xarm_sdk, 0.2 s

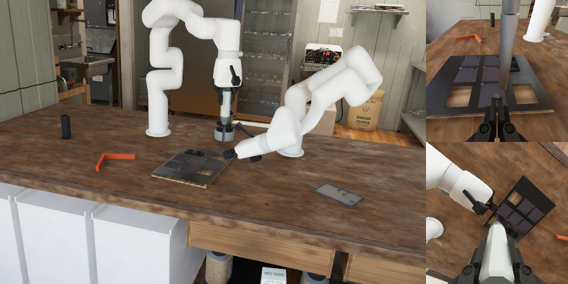R 351 76 291, 0 1 -100, 54 -84 -1, 34. L 363 107 70, -12 -88 -47, -99 13 0, 2. Camera 1652 373 604, -91 -24 -35, -27 96 5
right.set_servo_cartesian([351.4, 76.1, 290.6, -179.3, -0.2, 32.7])
right.set_gripper_position(322)
left.set_servo_cartesian([363.1, 107.4, 70.0, 179.7, -62.3, -97.3])
left.set_gripper_position(18)

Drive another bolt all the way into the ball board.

right.set_servo_cartesian([351.4, 76.1, 291.9, -179.3, -0.2, 32.7])
right.set_gripper_position(0)
left.set_servo_cartesian([363.5, 107.3, 70.0, 179.6, -62.4, -96.9])
left.set_gripper_position(2)
